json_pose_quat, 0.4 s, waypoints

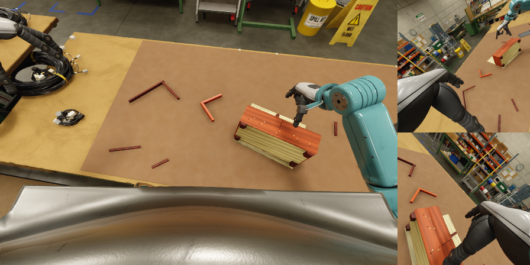R 432 -307 1060, 0 0 -100, 100 0 0, 72, tips 15 -12 123, 16 106 124, 6 44 74. L 370 360 1268, -8 -12 -99, -82 58 0, 96, tips 15 12 123, 21 -106 124, 4 -106 125. Base. Camera 85 0 1542, 46 1 -89, 2 -100 0
{"right": {"position": [0.432, -0.307, 1.060], "rotation": [0.000, -0.706, -0.708, 0.000], "gripper": 0.072, "thumb": [0.015, -0.012, 0.123], "index": [0.016, 0.106, 0.124], "middle": [0.006, 0.044, 0.074]}, "left": {"position": [0.370, 0.360, 1.268], "rotation": [0.063, 0.458, -0.886, 0.033], "gripper": 0.096, "thumb": [0.015, 0.012, 0.123], "index": [0.021, -0.106, 0.124], "middle": [0.004, -0.106, 0.125]}, "base": [0.000, 0.000, 0.000]}

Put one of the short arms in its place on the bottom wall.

{"right": {"position": [0.431, -0.307, 1.060], "rotation": [0.000, -0.707, -0.708, 0.000], "gripper": 0.071}, "left": {"position": [0.370, 0.361, 1.268]}, "base": [-0.005, 0.110, 0.138]}
